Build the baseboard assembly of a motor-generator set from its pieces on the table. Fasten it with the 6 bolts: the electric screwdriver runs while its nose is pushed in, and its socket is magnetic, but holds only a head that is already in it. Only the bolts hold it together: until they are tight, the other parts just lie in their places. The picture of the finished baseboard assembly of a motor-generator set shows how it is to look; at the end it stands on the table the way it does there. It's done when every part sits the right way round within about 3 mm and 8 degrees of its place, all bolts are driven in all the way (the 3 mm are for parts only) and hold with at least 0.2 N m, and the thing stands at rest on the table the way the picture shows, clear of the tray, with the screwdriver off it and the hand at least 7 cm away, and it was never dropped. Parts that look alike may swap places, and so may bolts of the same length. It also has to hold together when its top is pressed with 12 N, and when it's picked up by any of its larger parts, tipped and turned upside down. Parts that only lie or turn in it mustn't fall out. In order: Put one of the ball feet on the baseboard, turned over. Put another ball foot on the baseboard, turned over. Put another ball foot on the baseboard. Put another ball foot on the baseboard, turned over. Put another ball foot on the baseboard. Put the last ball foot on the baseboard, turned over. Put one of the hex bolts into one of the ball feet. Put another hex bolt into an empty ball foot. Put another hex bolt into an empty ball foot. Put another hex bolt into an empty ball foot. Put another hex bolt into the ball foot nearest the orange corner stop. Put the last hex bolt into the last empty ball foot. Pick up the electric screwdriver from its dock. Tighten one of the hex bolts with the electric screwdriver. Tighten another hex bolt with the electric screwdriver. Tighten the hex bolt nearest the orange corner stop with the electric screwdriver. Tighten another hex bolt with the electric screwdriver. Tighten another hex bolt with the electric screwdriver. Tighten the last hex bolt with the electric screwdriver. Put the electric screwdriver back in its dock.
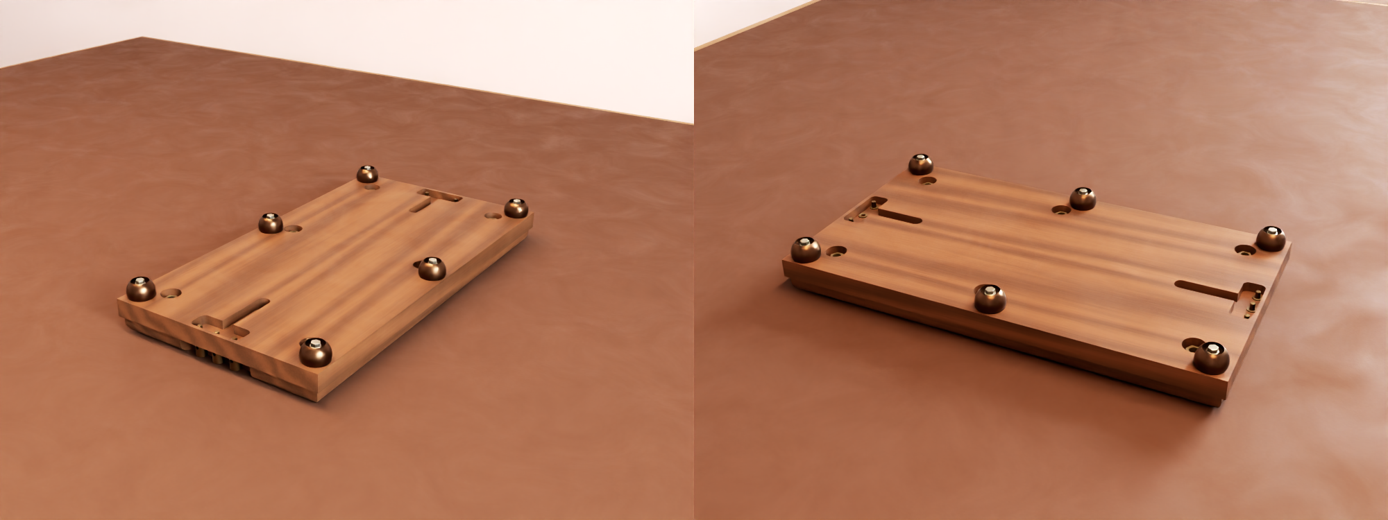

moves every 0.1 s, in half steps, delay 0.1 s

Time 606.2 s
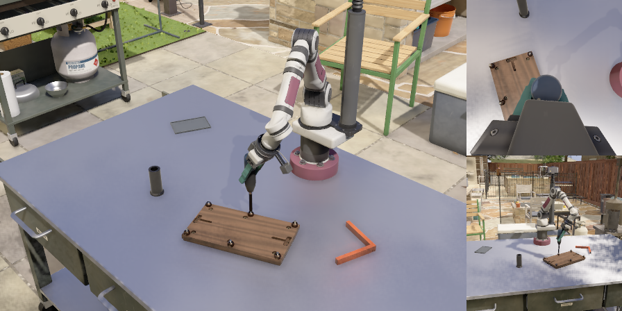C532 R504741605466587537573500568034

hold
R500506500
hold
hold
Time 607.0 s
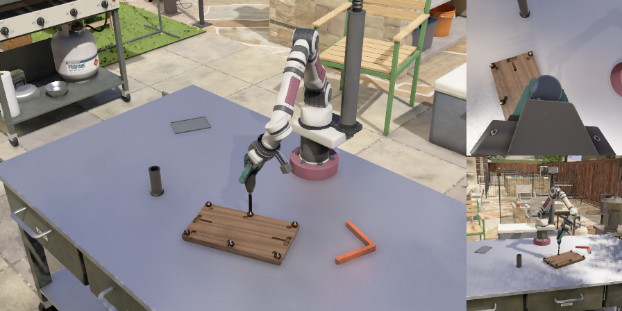C532 R503741605465586536573501568034

hold
hold
R500508500
hold
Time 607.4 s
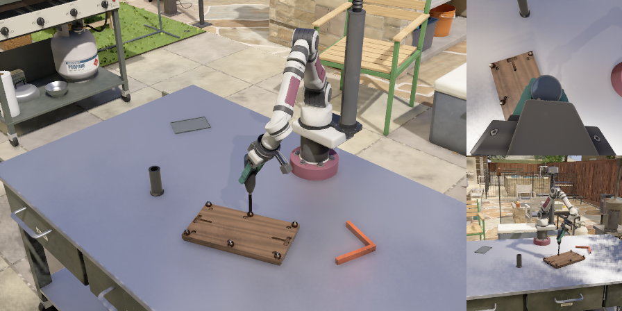C532 R503742605465587536573501568034

hold
hold
hold
hold
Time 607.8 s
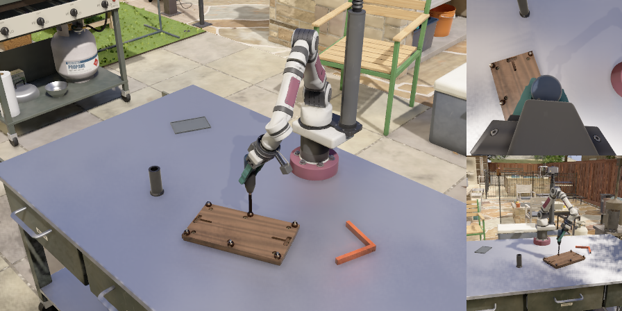C532 R503742605465586537573500568034

R500508502
hold
hold
hold
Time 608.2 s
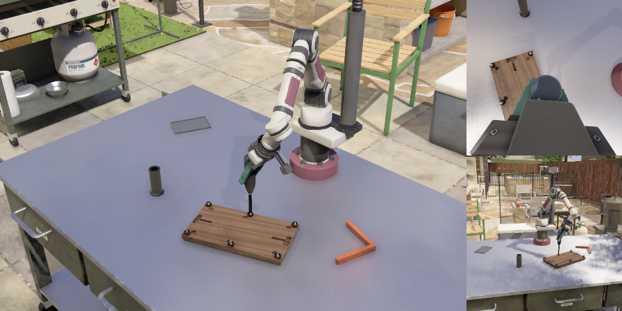C532 R503742605465586536573501568034

hold
hold
R500508502
hold
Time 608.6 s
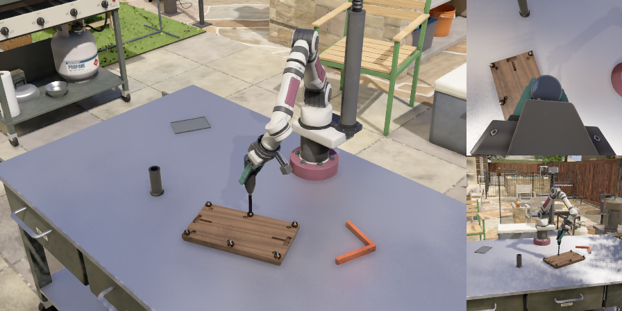C532 R503742605465586536573501568034

hold
hold
hold
hold
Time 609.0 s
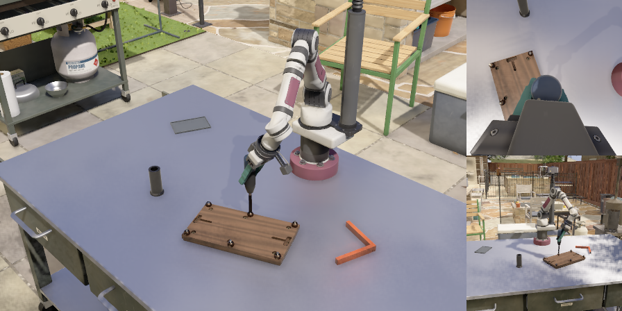C532 R503742605465587536573501568034

hold
hold
hold
hold
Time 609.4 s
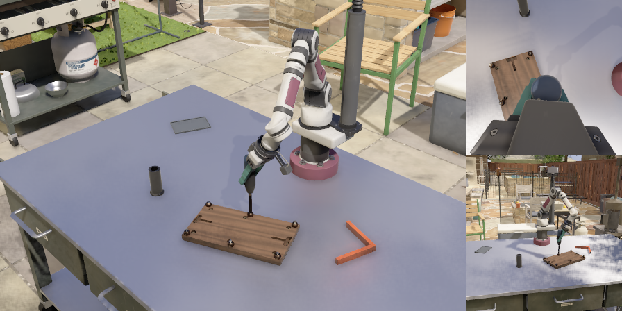C532 R503742605465587536573501568034

hold
R500508500
hold
hold
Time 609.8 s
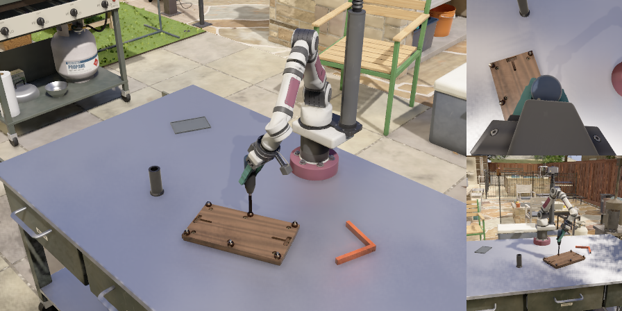C532 R503743605465586537573500568034

hold
R500508502
hold
hold
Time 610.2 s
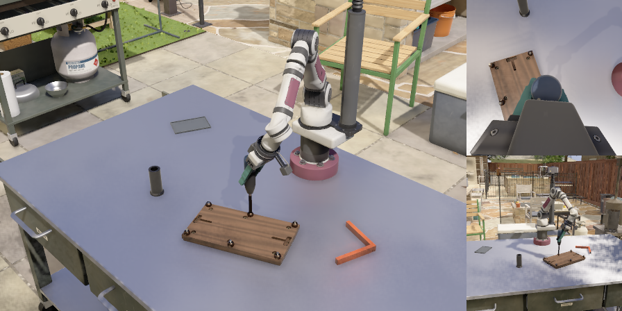C532 R503743605465586536573501568034

hold
hold
R500508502
hold
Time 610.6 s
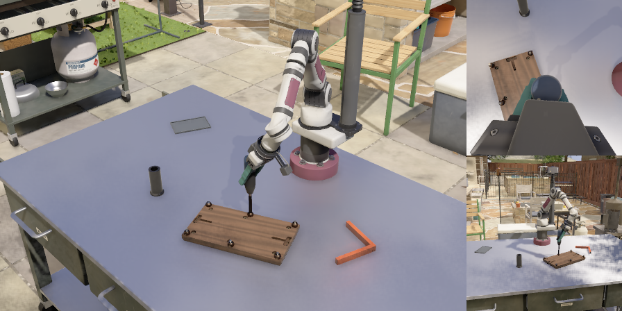C532 R503743605465586536573501568034

hold
hold
hold
R500508500
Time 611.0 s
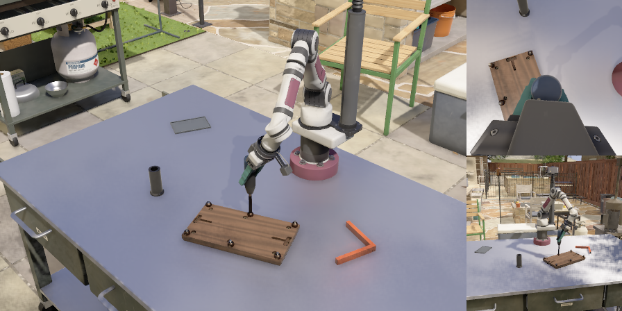C532 R503743605465587536573501568034

hold
R502508502
hold
hold
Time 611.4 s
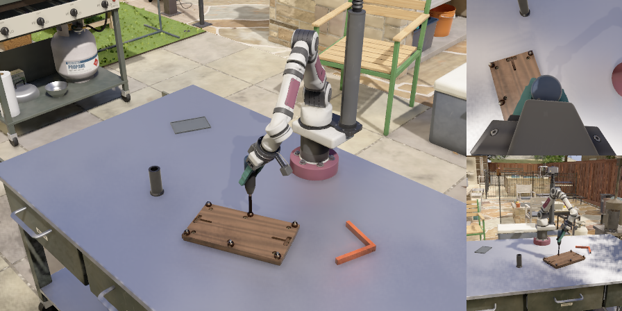C532 R504743605465586536573501568034

hold
hold
R500506502
hold
R500508502
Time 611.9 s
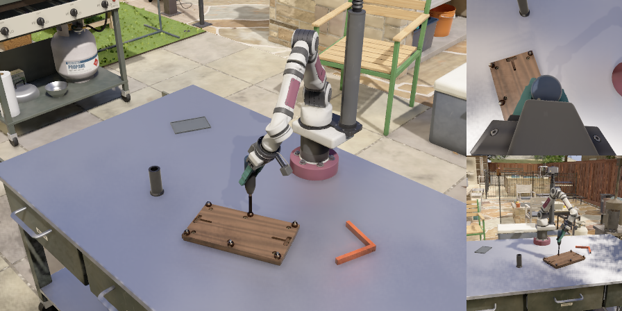C532 R503743605465586536573501568034

hold
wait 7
R500506502
R500502502
R500498502
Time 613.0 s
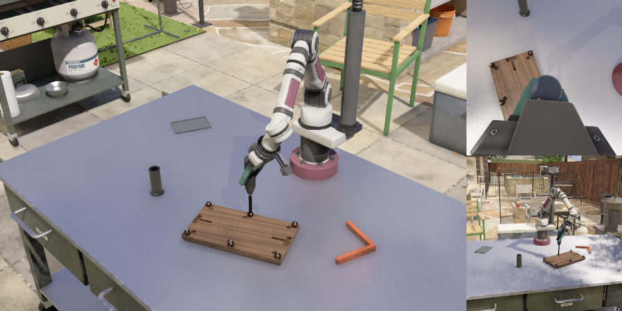C532 R503743605465587536573501568034

R500496502
R500496502
R500498500
R500496500
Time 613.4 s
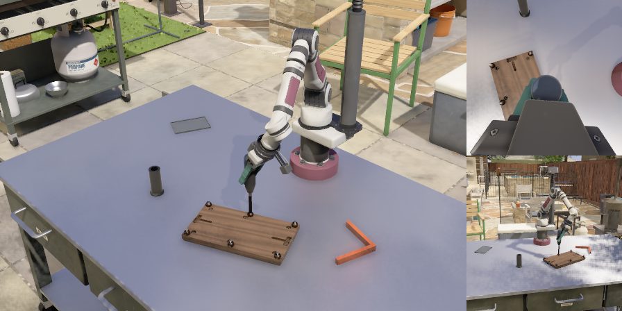C532 R503742605466587536573501568034

R502494500
hold
R502494502
hold
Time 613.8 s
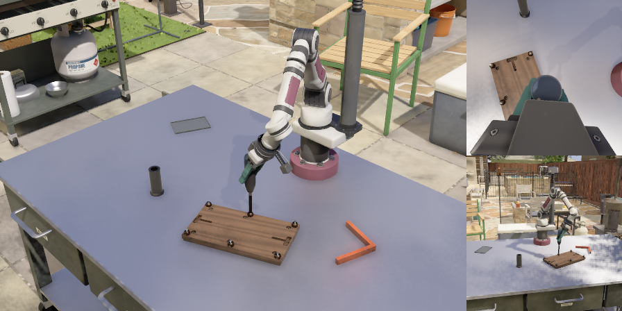C532 R504741606466587536573500568034

R498496500
R498494498
R500494498
R502494498
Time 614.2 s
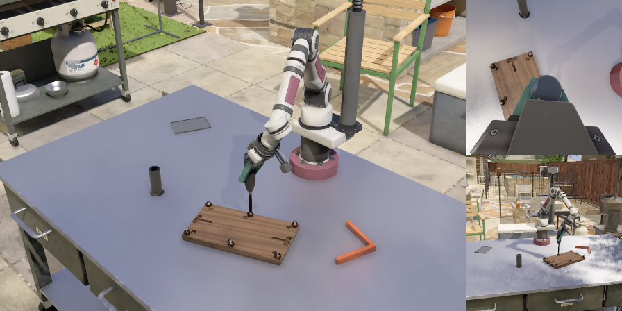C532 R503741606466587537573500568034

hold
R500498500
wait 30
R500494500
R502488500
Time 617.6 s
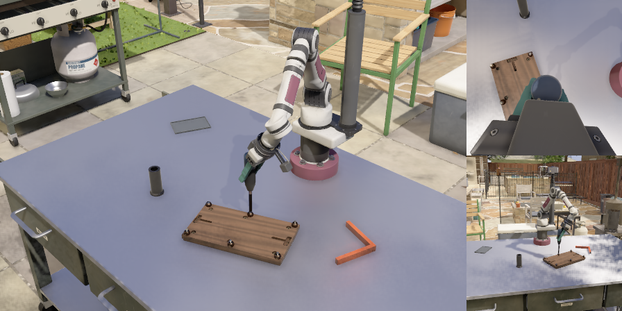C532 R504740605466587536573500568034

R512482495
R523478488
R538478480502498500500
R554480475
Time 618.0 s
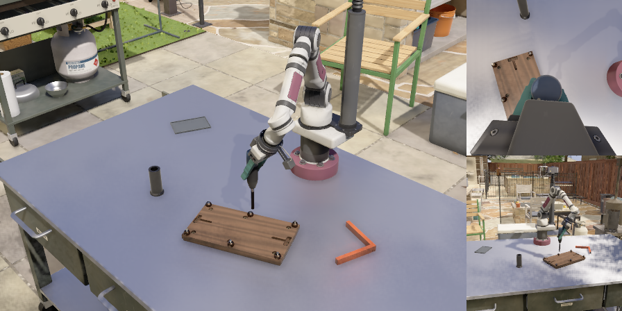C532 R507736604465586536573500568034

R573484469
R591488465
R591496463
R579502466500500498500
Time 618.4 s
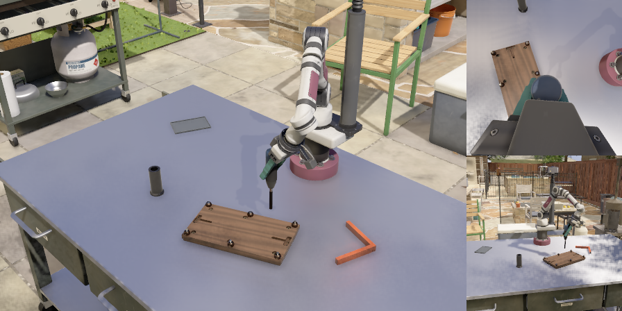C532 R524733597465586537572500569034

R562508474
R544510482
R523510488
R510508495
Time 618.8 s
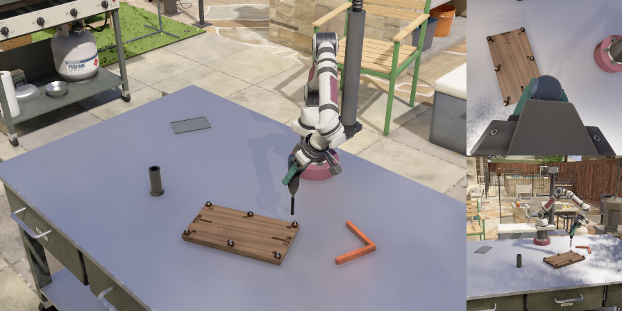C532 R536735591465586537572500569034

R502504498
R500500500498500500500
hold
hold
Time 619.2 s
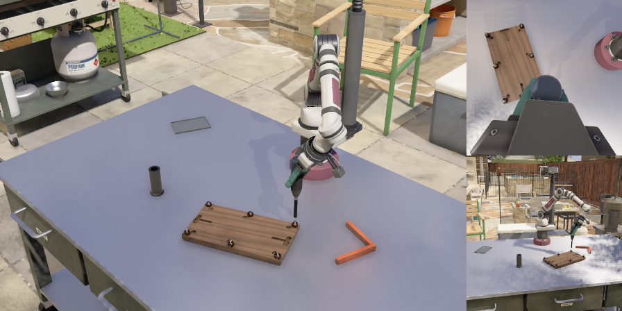C532 R536736591465587536572500569034

hold
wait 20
R500502500500498500500
R500508500500496500500
R500510502500496500500
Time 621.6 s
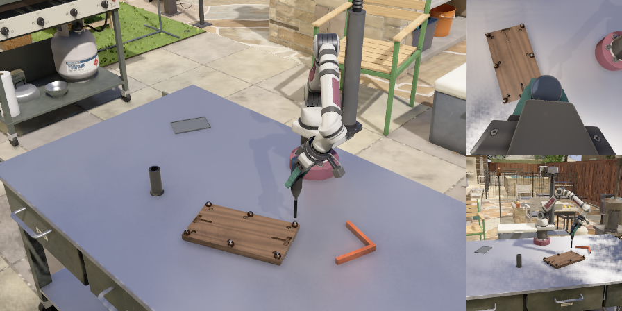C532 R536737591465587536571500570034

R500510502500496500500
R500510502
R500510500
R500506500
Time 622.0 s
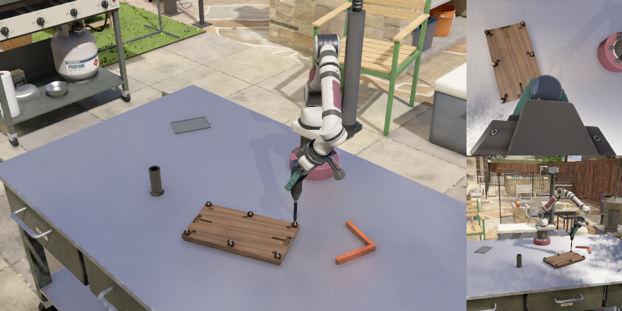C532 R536740591464586535570500571034

R500502502
R500502502
hold
hold
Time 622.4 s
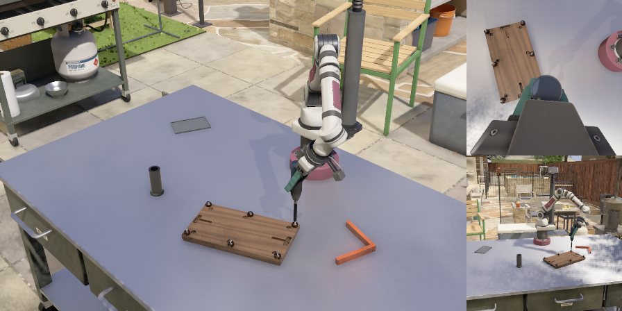C532 R536740591464587535570501571034

hold
hold
hold
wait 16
R500504500
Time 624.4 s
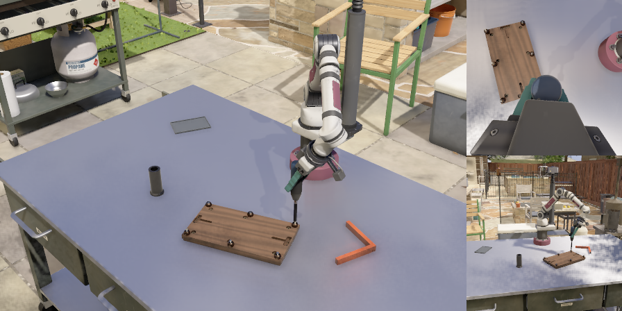C532 R536740591464587535570501571034

hold
R498506502
R498508502
hold
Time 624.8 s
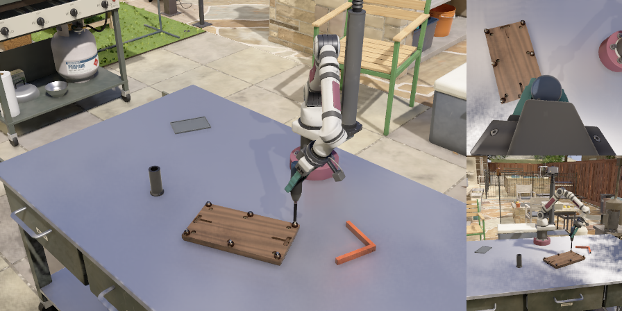C532 R536741591464587534570501571034

hold
hold
hold
hold
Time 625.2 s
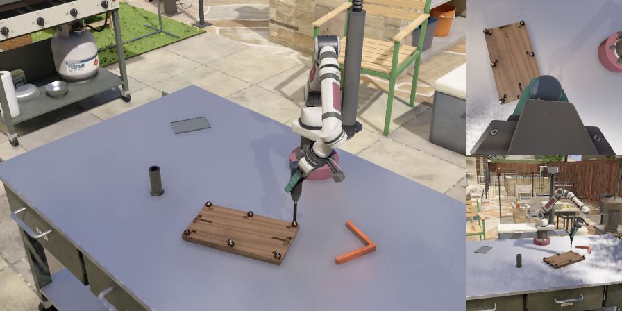C532 R536741591464587535570501571034

hold
R500504502
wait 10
R500506502
hold
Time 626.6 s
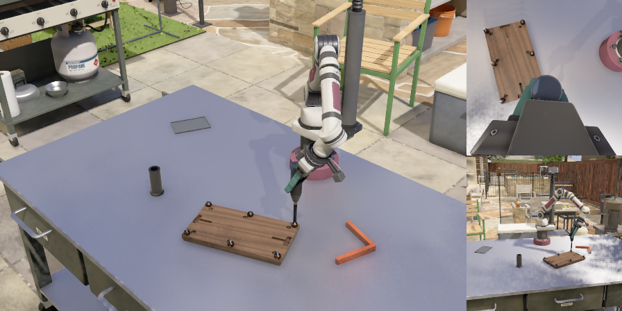C532 R536741591464587534570501571034

R500506502
hold
R500506502
R500508502
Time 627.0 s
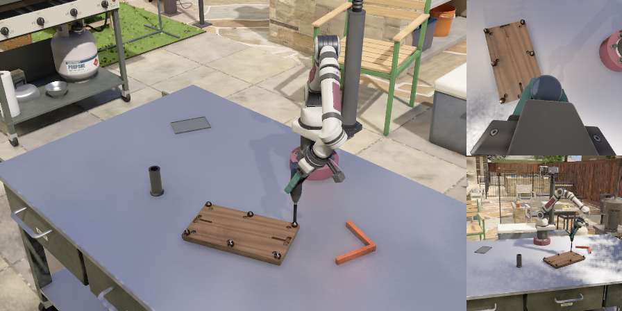C532 R536741591464587534570501571034

hold
hold
hold
R498506502
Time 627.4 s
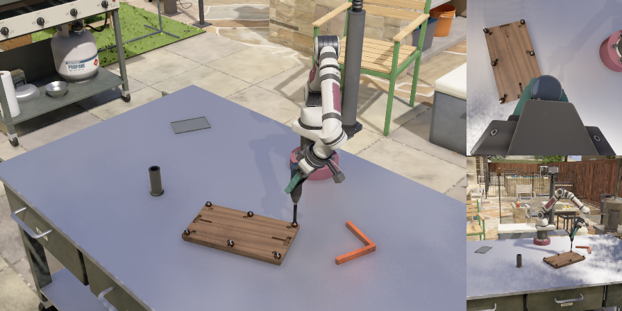C532 R536742591464587534570501571034

R498508502
hold
R500506502
hold
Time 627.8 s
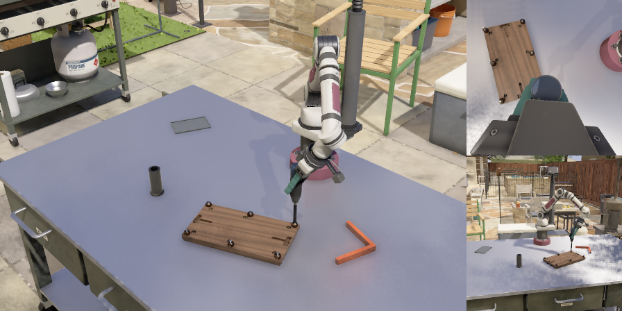C532 R536742591464587534570501571034

hold
R500508502
hold
hold
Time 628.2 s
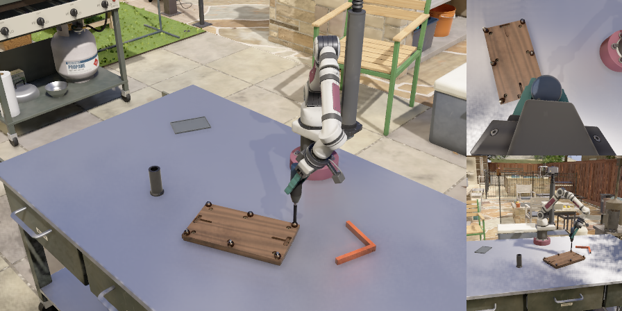C532 R536742591464587534570501571034

hold
hold
hold
R500508502
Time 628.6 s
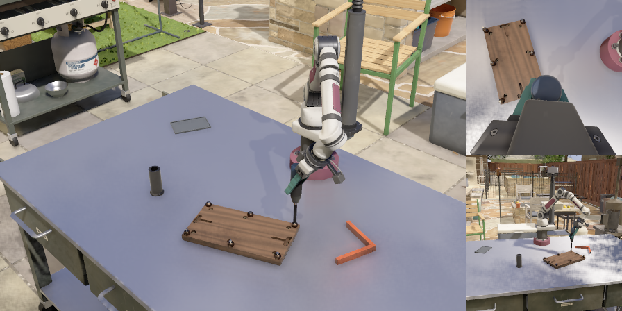C532 R536742591464587534570501571034

hold
hold
hold
hold
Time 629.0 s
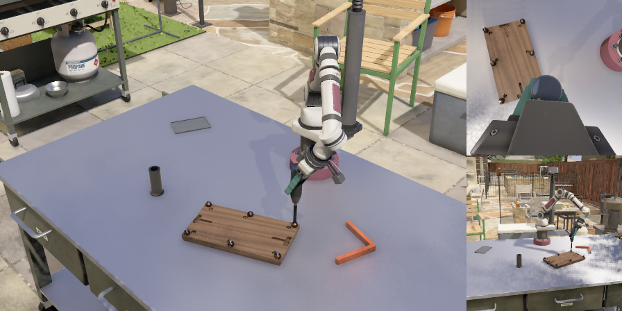C532 R536742591464587534570501571034

R498508502
hold
hold
hold
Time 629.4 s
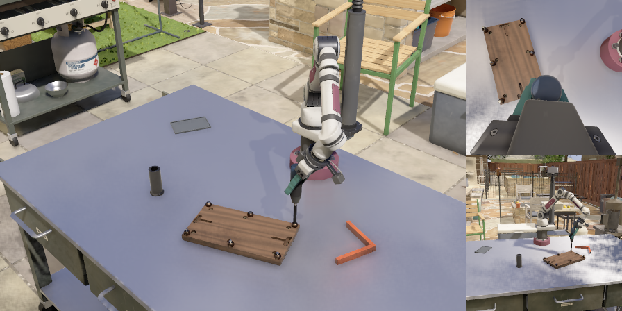C532 R536742591464587534570501571034

R500508502
hold
hold
hold
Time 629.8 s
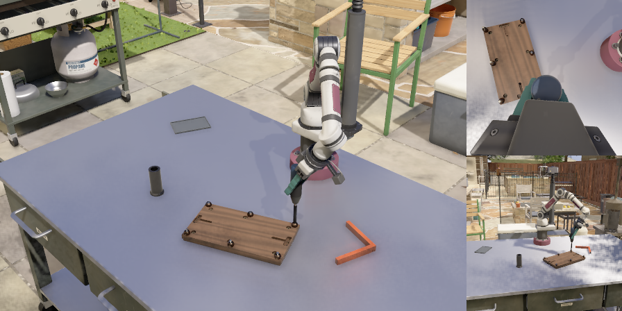C532 R536743591464587535570501571034

hold
hold
R500508502
hold
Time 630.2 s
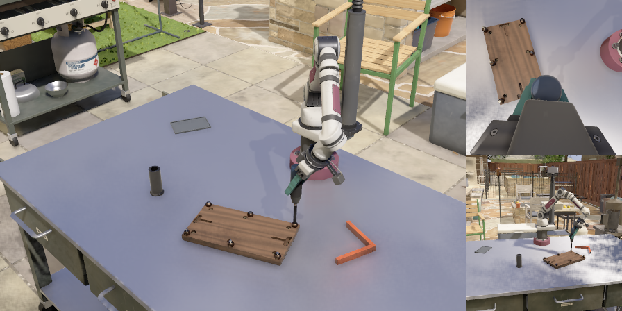C532 R536743591464587534570501571034

hold
hold
hold
hold
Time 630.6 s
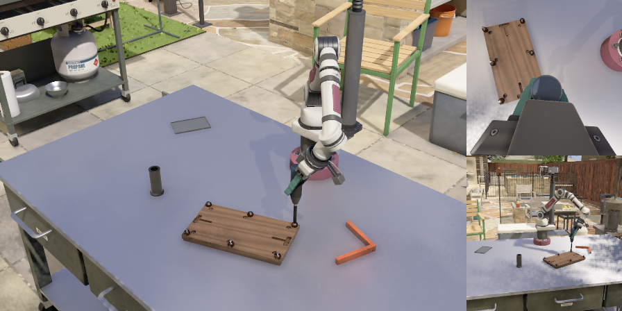C532 R536743591464587535570501571034

R500508502
hold
hold
hold
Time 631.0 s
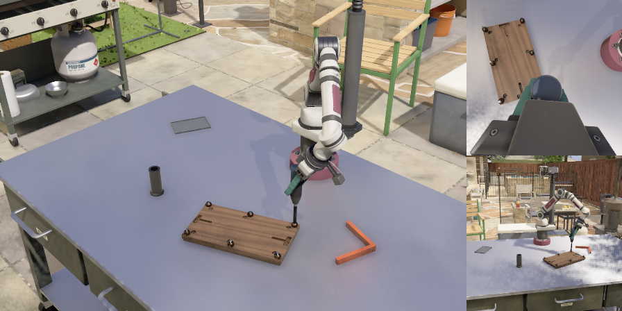C532 R536743591464587534570501571034

hold
hold
hold
hold
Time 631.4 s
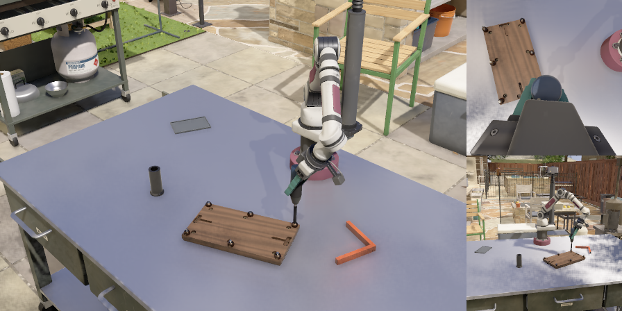C532 R536743591464587535570501571034

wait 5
R498504502
R498500502
R500498502
R500498502
R500498502
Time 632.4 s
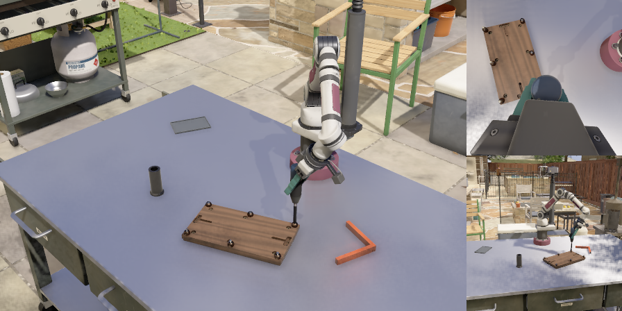C532 R536742591464587534570501571034

R498498500
R498496500
R500496502
R502494502
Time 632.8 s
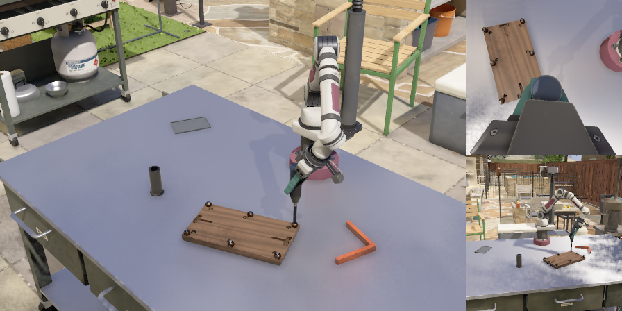C532 R536742591465587535570500571034

hold
R500494500
R498494500
R498492500
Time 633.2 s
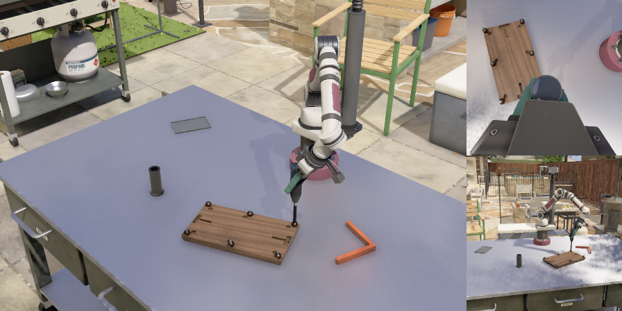C532 R536742592464587535570500571034

R500490498
R502490498
hold
hold
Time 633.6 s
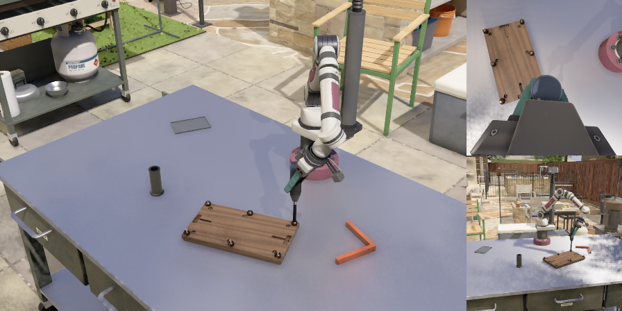C532 R536741592464586535570500571034

hold
hold
hold
hold
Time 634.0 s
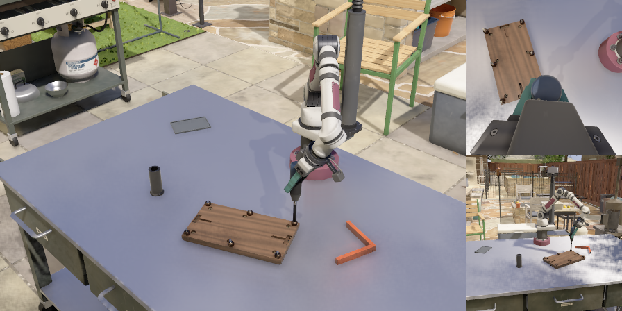C532 R536741592464587535570500571034

hold
hold
hold
hold
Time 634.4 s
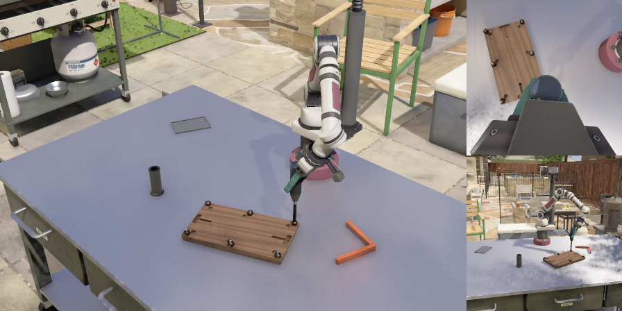C532 R536741592464587535570500571034

hold
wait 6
R502498500
R502500500
R502500500
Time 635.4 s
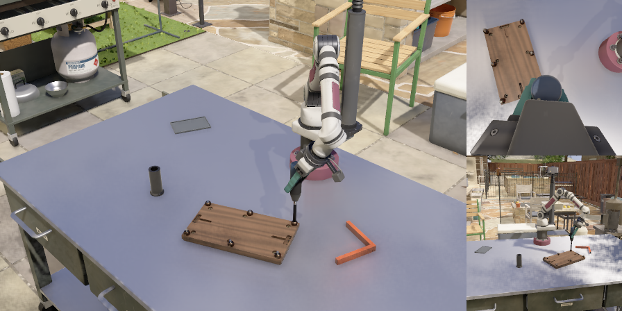C532 R536741592464586535570501571034

R500502500
R500504500
R500504500
hold
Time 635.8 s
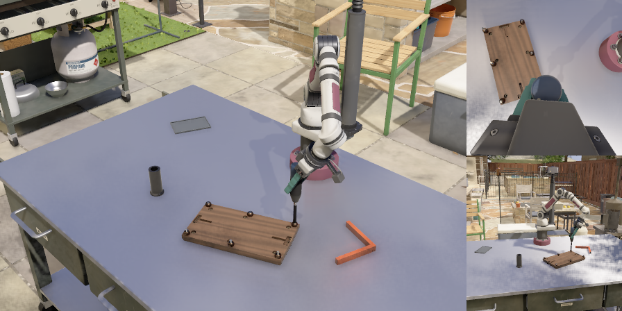C532 R536742592464586535570500571034

hold
hold
hold
hold
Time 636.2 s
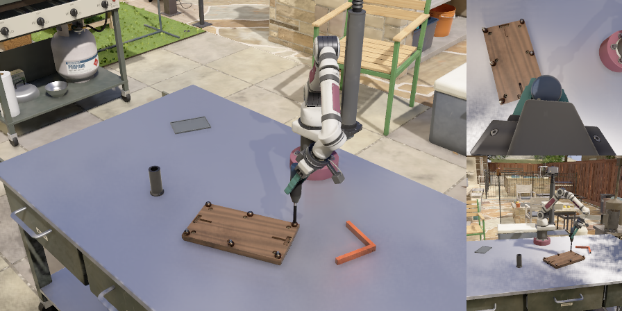C532 R536742592464587535570500571034

hold
R500498500
R500496500
hold
